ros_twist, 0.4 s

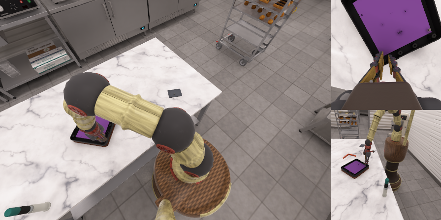R 526 303 77, 14 6 -99, 31 -95 -2, 15. Base. Camera 29 157 1003, 38 -31 -87, -62 -78 1

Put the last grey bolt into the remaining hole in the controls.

twist: {linear: {x: 0.004, y: -0.212, z: 0.057}, angular: {x: -0.08, y: 0.03, z: 0.58}}
gripper: {position: 0.015}
cmd_vel: {linear: {x: 0.000, y: 0.000}, angular: {z: 0.000}}
